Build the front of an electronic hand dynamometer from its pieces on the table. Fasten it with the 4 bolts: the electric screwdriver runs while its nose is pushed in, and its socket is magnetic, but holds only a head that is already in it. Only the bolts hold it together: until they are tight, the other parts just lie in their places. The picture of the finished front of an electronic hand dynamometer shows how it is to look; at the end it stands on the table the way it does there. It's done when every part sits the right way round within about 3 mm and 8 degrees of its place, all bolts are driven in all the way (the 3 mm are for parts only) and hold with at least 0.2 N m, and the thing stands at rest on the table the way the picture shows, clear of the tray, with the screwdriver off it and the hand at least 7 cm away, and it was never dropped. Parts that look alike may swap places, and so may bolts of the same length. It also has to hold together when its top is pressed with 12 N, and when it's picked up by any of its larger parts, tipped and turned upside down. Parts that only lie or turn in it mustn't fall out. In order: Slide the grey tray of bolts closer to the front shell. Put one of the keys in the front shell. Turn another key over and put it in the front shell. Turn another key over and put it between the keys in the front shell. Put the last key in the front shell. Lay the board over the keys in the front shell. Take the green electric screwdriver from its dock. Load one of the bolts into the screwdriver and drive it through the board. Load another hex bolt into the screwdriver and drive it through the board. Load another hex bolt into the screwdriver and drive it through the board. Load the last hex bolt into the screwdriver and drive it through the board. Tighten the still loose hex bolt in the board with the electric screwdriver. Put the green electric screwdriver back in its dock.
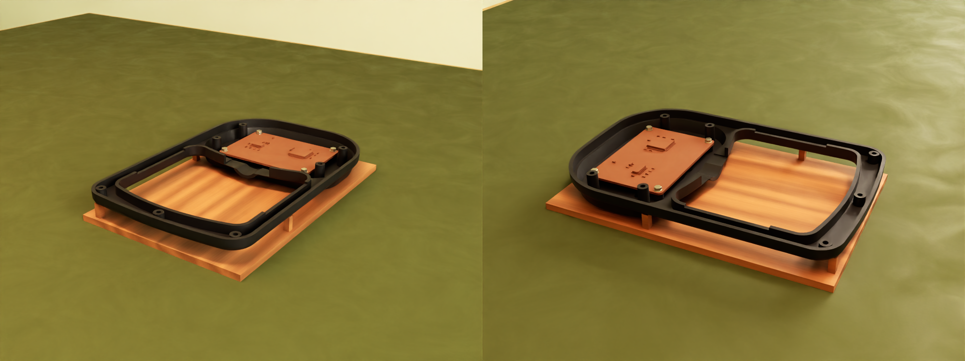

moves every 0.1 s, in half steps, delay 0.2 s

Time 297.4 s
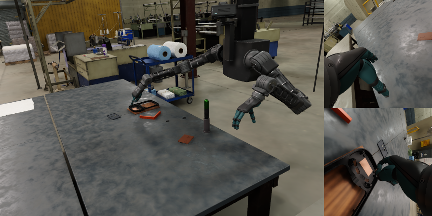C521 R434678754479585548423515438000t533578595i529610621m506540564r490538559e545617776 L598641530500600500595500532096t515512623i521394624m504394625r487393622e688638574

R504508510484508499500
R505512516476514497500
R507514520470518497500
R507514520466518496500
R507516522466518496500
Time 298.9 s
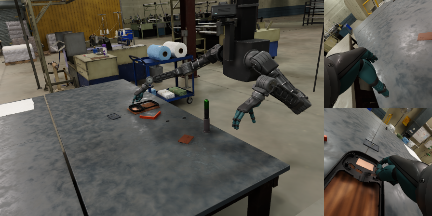C521 R438686762492600497407491465000t533578594i529610621m506540564r490538559e551622781 L598641530500600500595500532096t515512623i521394624m504394625r487393622e688638574

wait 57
R506502502
R518508505
R528514507
R534516508498498500500
R532516509
R524514505
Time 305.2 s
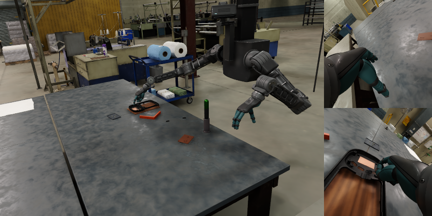C521 R441688763492600497407491465000t533578594i529610621m506540564r490538559e554622784 L598641530500600500595500532096t515512623i521394624m504394625r487393622e688638574

R514512503
R506512500
R502510502
hold
R500504500
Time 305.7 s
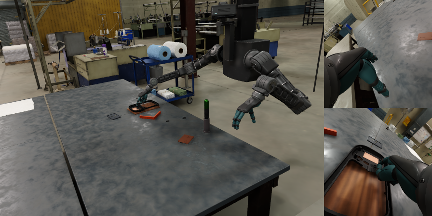C521 R446691764492600496407491464000t533578594i529610621m506540564r490538559e558623789 L598641530500600500595500532096t515512623i521394624m504394625r487393622e688638574

R500504500
R500504500
hold
R500502498
R500504498
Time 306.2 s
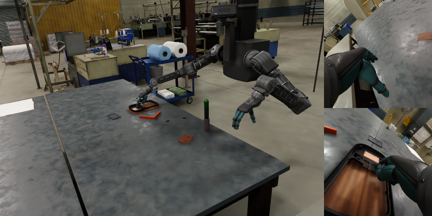C521 R446693765492600496407491464000t533578594i529610621m506540564r490538559e558624788 L598641530500600500595500532096t515512623i521394624m504394625r487393622e688638574

hold
R500502500
hold
R498496500
R498490500
R496484500
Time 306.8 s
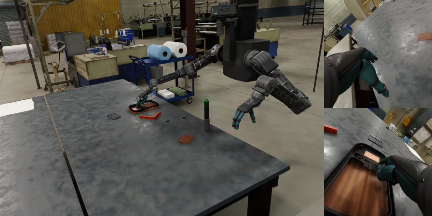C521 R446693765492600496407491464000t533578594i529610621m506540564r490538559e558624788 L598641530500600500595500532096t515512623i521394624m504394625r487393622e688638574

R490480500
R474480495
R462480492
R460482490
R470486495
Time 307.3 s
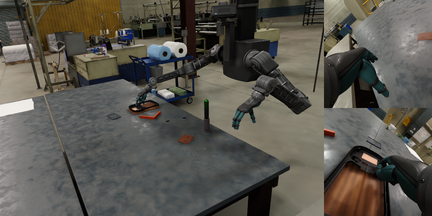C521 R444689764492600496407491464000t533578594i529610621m506540564r490538559e556623787 L598641530500600500595500532096t515512623i521394624m504394625r487393622e688638574

R484492497
hold
hold
hold
hold
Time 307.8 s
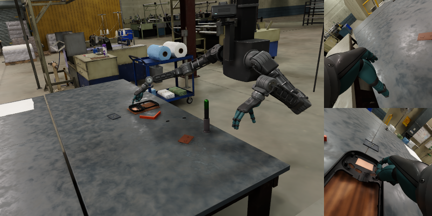C521 R437686763492600496407491464000t533578594i529610621m506540564r490538559e551622780 L598641530500600500595500532096t515512623i521394624m504394625r487393622e688638574

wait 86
R500492500
R500482500
R500476500
R500478502
R500486502
R500494500
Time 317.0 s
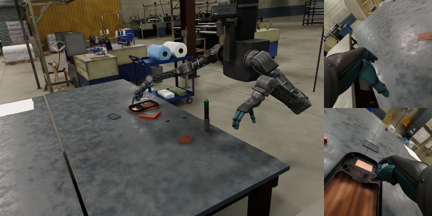C521 R438684763492600496407491464000t533578594i529610621m506540564r490538559e551621782 L598641530500600500595500532096t515512623i521394624m504394625r487393622e688638574

hold
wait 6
Rt500495507i498500501
Rt498477521i494499502m500501503r500500501
Rt491441531i490497502m500502507r500501503
Rt487421521i492496502m501501507r500501505
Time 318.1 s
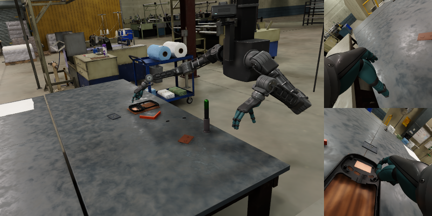C521 R438682763492600496407491464000t533577596i529610621m506540564r490538559e551620783 L598641530500600500595500532096t515512623i521394624m504394625r487393622e688638574

Rt486437507i493497501m501501506
Rt490465497m500502504r500502504
Rt494486497i497499500m500502503
hold
Rt499497499
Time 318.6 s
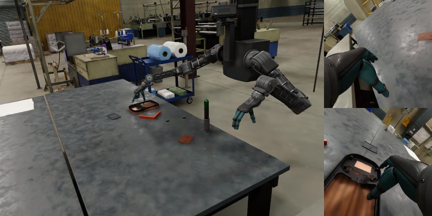C521 R438682763492600496407491464065t517494625i516606624m506542573r490539565e551621783 L598641530500600500595500532096t515512623i521394624m504394625r487393622e688638574

hold
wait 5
R502500498t500509501i500495501
R511502486t500516501i500488501e507494512
R523504469498500498500t500515498i500488500
R538506450496500496500t500512493i500492498
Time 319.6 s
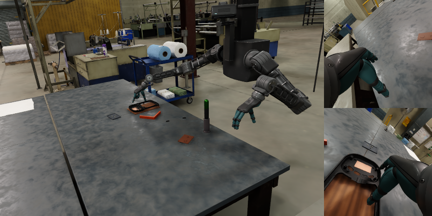C521 R438682763492600496407491464068t515490623i515602625m506544574r490540566e551621783 L598641530500600500595500532096t515512623i521394624m504394625r487393622e688638574

R549510432494500496500t501512486i500491488
R556512423492500496500t501510486i501488483
R558510419492500494500t501511489i501490485
R560510421494500494500t500505495i501491493
R560512419494500494500t500506498i500497498
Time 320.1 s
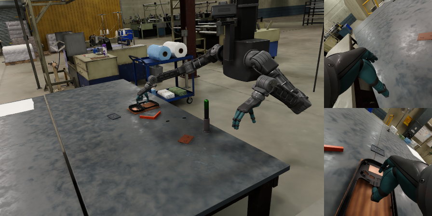C521 R448683749495600493407492464034t516514611i516581615m506544574r490540566e557621789 L598641530500600500595500532096t515512623i521394624m504394625r487393622e688637575

R558514419492500494500t500501499
R556510417492500496500t501507498i501495498m500500498r500500498
R556510415492500496500t501512497i502488496m500500497r500500497
R560510415492498494500t502517495i503483493m500500497
R562510415494498494500t500496502i499503502m500500502r500500502
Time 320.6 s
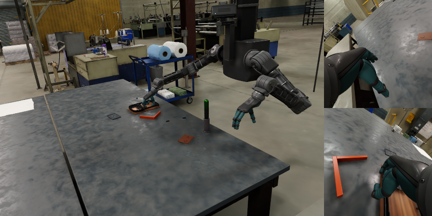C521 R462686730499599488406495465023t516521606i516574607m506544574r490540566e561624791 L598641530500600500595500532096t515512623i521394624m504394625r487393622e688637575

R562510417494500494500m500500502
R562510419492500494500m500500502
R562508419492500494500e505524482
R560508419494500496500
R558510417494500496500
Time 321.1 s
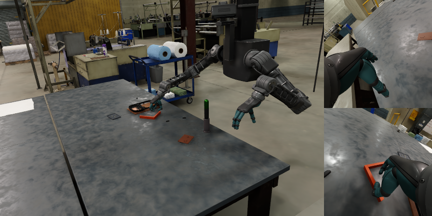C521 R479689705504598481406497465018t517524606i517571607m506544574r490541566e564631787 L598641530500600500595500532096t515512623i521394624m504394625r487393622e688637575

R556512421494500496500
R551512430494500496500
R539510448496500496500
R526508467496500496500
R513504483
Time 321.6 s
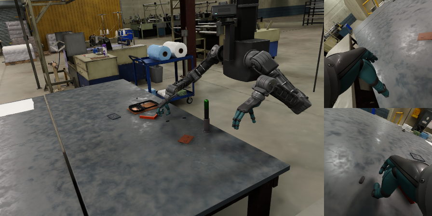C521 R494691684508597476406499466020t517523607i517571607m506543574r490541566e566639779 L598641530500600500595500532096t515512623i521394624m504394625r487393622e688638574

hold
hold
R500498500
hold
hold
hold
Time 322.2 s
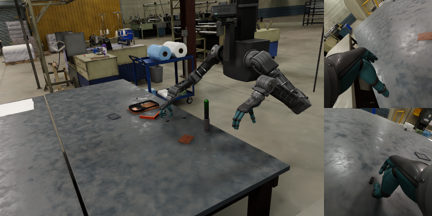C521 R498692679510596474406500466020t517523607i517571607m506543574r490541566e566641777 L598641530500600500595500532096t515512623i521394624m504394625r487393622e688638574

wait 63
R500502498
R502504496
R502506492
R504508490
R504508490
R504508492
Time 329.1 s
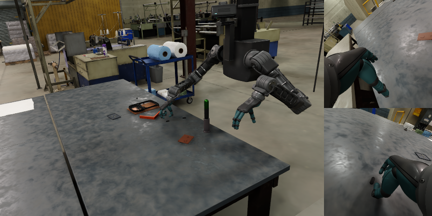C521 R498693679510596474406500466020t517523607i517571607m506543574r490541566e566642776 L598641530500600500595500532096t515512623i521394624m504394625r487393622e688638574

R502508492500498502500
R502508492
R502508492
R502508492
R502508494
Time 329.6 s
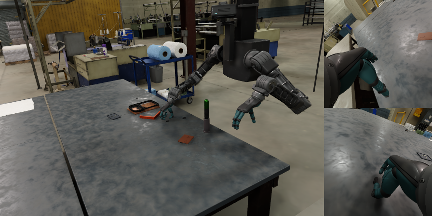C521 R499695676509596474406499465020t517523607i517571607m506543574r490541566e567643775 L598641530500600500595500532096t515512623i521394624m504394625r487393622e688638574

R500508498
R500508502
R498508502
R498506502
R498504500
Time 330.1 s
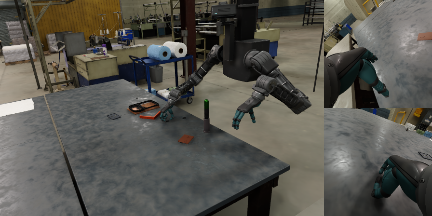C521 R499697675509596474406499465020t517523607i517571607m506543574r490541566e567644773 L598641530500600500595500532096t515512623i521394624m504394625r487393622e688638574

R500504500
R500506500
R500506500
R500500500
hold
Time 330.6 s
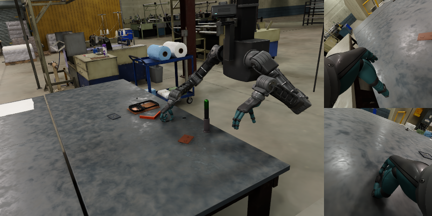C521 R499698675509596474406499465020t517522606i517571607m506543574r490541566e567645773 L598641530500600500595500532096t515512623i521394624m504394625r487393622e688638574

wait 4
Rt499499500
hold
hold
hold
R502502500
R502504500
hold
Rt500501500i500499500
Rt501505500i501495500
hold
Ri501495500
Ri500495500
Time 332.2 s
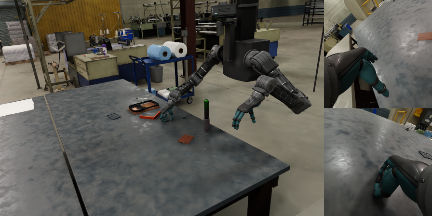C521 R499699675509596474406500465019t516523606i517570608m506543574r490541566e568645773 L598641530500600500595500532096t515512623i521394624m504394625r487393622e688638574

Rt500502500i500495500
Rt500498500i500499499
Rt500501499i501498498m500500499r500500499
Rt500504499i501496498m500500497r500500497
Rt500505499i501495498
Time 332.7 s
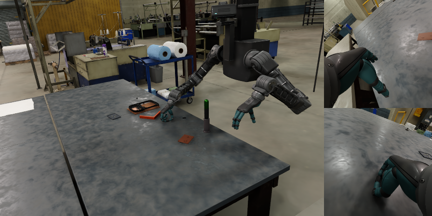C521 R499699675509596474406499465014t517525606i518564608m506543574r490541566e568645773 L598641530500600500595500532096t515512623i521394624m504394625r487393622e688638574

Rt500506499i501493498m500500497r500500497
Rm500500497r500500497
Rm500500497
Rm500500497r500500497
Rm500500497
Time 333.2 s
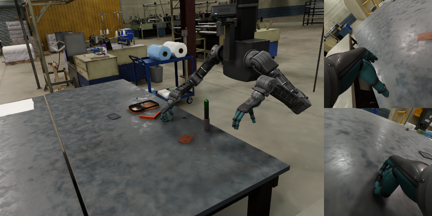C521 R499699676509596474406500465013t518527607i518565608m506544569r490541561e568645773 L598641530500600500595500532096t515512623i521394624m504394625r487393622e688638574

Rm500500497r500501497
Rm500500497r500501497
hold
Rm500501498r500501498
hold
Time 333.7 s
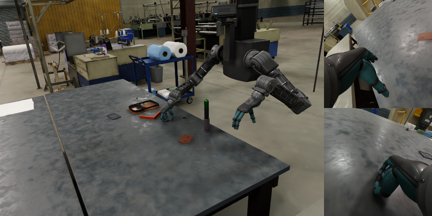C521 R499698676509596474406500465013t518527607i518565608m507544564r490542557e568645773 L598641530500600500595500532096t515512623i521394624m504394625r487393622e688638574

Rm500501499r500501499
hold
hold
hold
R500504498
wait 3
R500502498
R498498498502500500500
R498496498508496504500
R498496498516490511500
R498496498523484515500
R498496498527482515500
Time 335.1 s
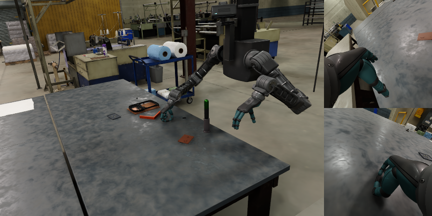C521 R499698675508597478407499463013t518527607i518565608m506545563r490543555e567644773 L598641530500600500595500532096t515512623i521394624m504394625r487393622e688638574

R498496498529482517500t499505497
R498496498529482517500
R500496498529480517500
R500498498529480517500t500505497
R498498498529482517500
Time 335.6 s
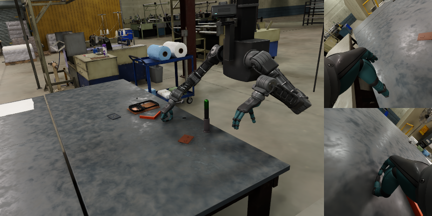C521 R498697676494600503415497448013t517527607i518565608m506545563r490543555e563643769 L598641530500600500595500532096t515512623i521394624m504394625r487393622e688638574

R498498498529482517500
R498498500527482519500
R500500500525482521500
R500500500523480523500
R500502500523480525500
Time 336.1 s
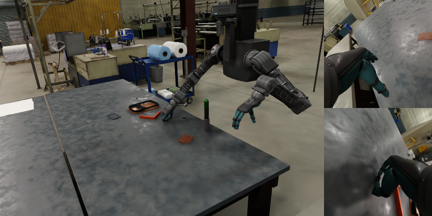C521 R497696676478595524424499435013t517527607i518565608m506545563r490543555e559642766 L598641530500600500595500532096t515512623i521394624m504394625r487393622e688638574

R500504502521482527500
R500504500519482527500
R500504502519480527500e498496504
R498504502519480527500
R498502502519480527500
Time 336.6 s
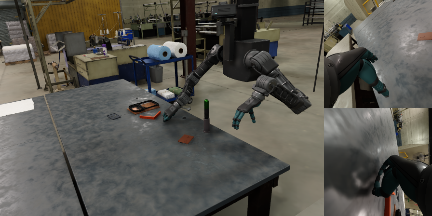C521 R496696677450579536439497421013t517527607i518565608m506545563r490543555e559642765 L598641530500600500595500532096t515512623i521394624m504394625r487393622e688638574

R500504502521480527500
R500504502521482527500
R500504502519482527500
R508506498511488517500
R516506493504494506500t500503499i501495498
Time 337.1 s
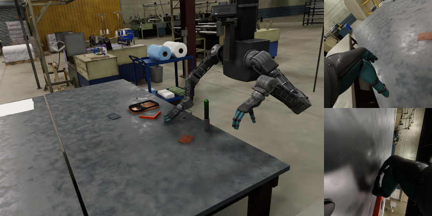C521 R495696677427557537454499411013t517527607i518565609m506545563r490543555e559642766 L598641530500600500595500532096t515512623i521394624m504394625r487393622e688637574

R525506487t500501500i500499500
R529504485t500499501i500502501
R527498487496502494500t500496500i499504500
R520492491495500486500t500493502i499506500
R510480496489500475500t500492501i499509500m500499504r500499503
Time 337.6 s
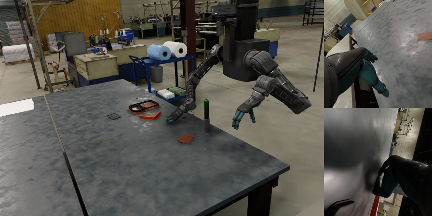C521 R499697675422552536458499409012t517528607i518564609m506545563r490543555e561643766 L598641530500600500595500532096t515512623i521394624m504394625r487393622e688637574

R502472500485500469500t500493501i500506500m500498507r500498506e481474521
R500470500486500467500t500496499i500503499m500498507r500498508
R500472500487500469500t500498498i500500499m500500506r500499506
R502484498491500480500m500501505r500500504
Rt500500499
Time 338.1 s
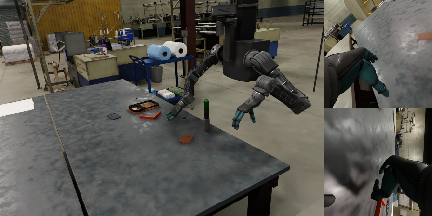C521 R502692674437572529458500409025t517518607i517573608m506543570r490541563e558639769 L598641530500600500595500532096t515512623i521394624m504394625r487393622e688638574

R500500500t501501499r500500502
hold
Rt501501499
Rt500501499
Rt500501500
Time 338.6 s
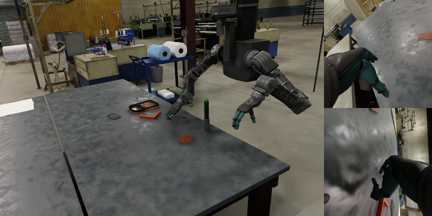C521 R502691674441576527458500409025t518519606i517573608m506544574r490541566e557637771 L598641530500600500595500532096t515512623i521394624m504394625r487393622e688638574

hold
Rt499501501
hold
hold
hold
hold
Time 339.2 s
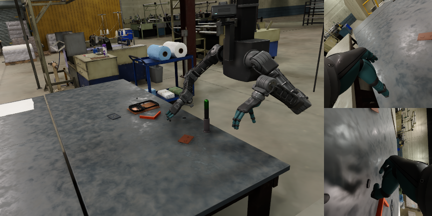C521 R502691674441576527458500409023t517521606i517573608m506544574r490541566e557637771 L598641530500600500595500532096t515512623i521394624m504394625r487393622e688638574

R500500500500502500500t500501500i500499500
R502500500496508498500
R500500502492514498500
R500500502488520495500t500503499i500497499m500500499r500500499
R498500502486528495500t500505499i500495499m500500497r500500497
R498500502486532495500t500508498i501492498
R498500502486532495500i501495499m500500497r500500497
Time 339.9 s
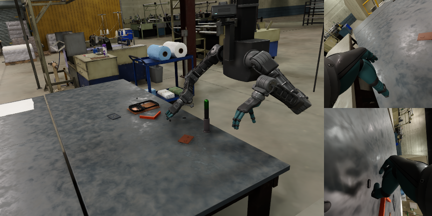C521 R502691675447580529448496415019t517523606i517570607m506544573r490541566e558639770 L598641530500600500595500532096t515512623i521394624m504394625r487393622e688638574

R498500504484532493500t500497501i500503501m500500503r500500502
R498500504484532493500t500496502
R498498504484532495500i499504501
R500500504484532495500i500499500e507512482
R500500504484532493500i500499500
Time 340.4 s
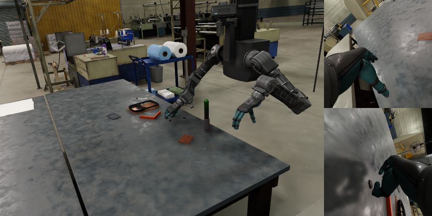C521 R502691676460586531425489435016t517525606i517569607m506544574r490541565e562644765 L598641530500600500595500532096t515512623i521394624m504394625r487393622e688638574

R498498506484532493500i500500501
R498500504484534495500t500501500i500500501
R498502504486534495500
R500500504486532493500t500503499i500497499m500500499
R500498506484532493500t501506498i501494497m500500497r500500497
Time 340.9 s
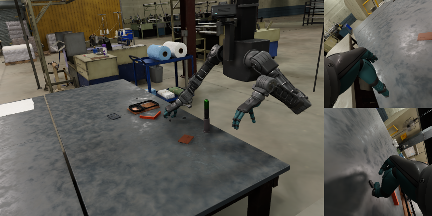C521 R502691677474592528409485462016t517525607i517569608m506544574r490541566e564648761 L598641530500600500595500532096t515512623i521394624m504394625r487393622e688638574

R500500506484532495500t501509497i502491496
R498502504484532495500i501494498m500500497r500500497
R498500504484532493500t500505499i500496499m500500497r500500497
R498498506484532493500t500494502i499504503m500500503r500500503
R498500506486532495500t500494503i499505503m500500502e505506482
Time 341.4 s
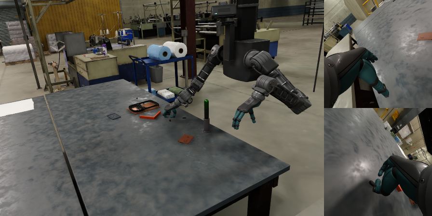C521 R503692677486597520401487493003t518534604i519560605m507544571r490541562e568652755 L598641530500600500595500532096t515512623i521394624m504394625r487393622e688638574

R498502506486532495500m500500502
R498500506484532493500m500500502
R500500506484532493500i500499500
R500502506486530495500t500501500i500499500
R500502506488528495500
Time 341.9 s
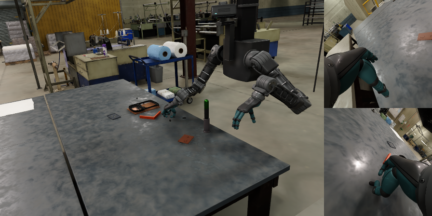C521 R502691679496600508403494523010t518529607i518565608m507544573r490541566e570654751 L598641530500600500595500532096t515512623i521394624m504394625r487393622e688638574

R500502504490522496500
R500500502494514498500
R500500500496506500500
hold
R500500500500500500500
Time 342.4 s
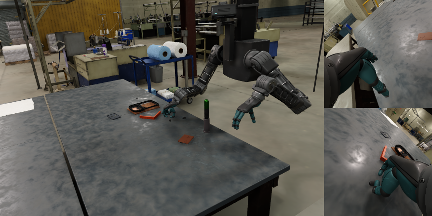C521 R503692679500600500409500542009t518530607i518564608m507544574r490541566e573656747 L598641530500600500595500532096t515512623i521394624m504394625r487393622e688638574

hold
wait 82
R500500500500494500500
R500500500498486498500t500499500i500501500
R498500500496476498500
R498498500496468498500
